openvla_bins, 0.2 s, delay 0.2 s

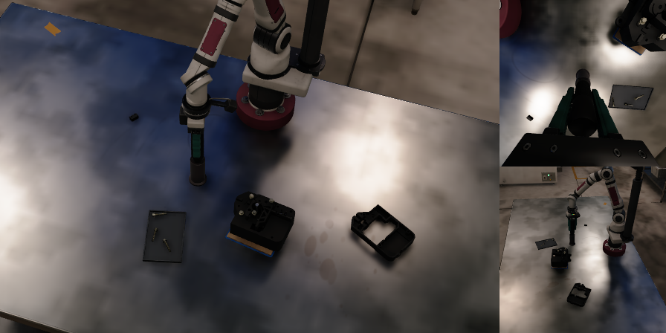R -133 -51 1818, -5 60 80, -3 80 -61, 33. Camera 1568, 5 -60 -80

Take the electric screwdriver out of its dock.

128 128 127 128 128 128 1
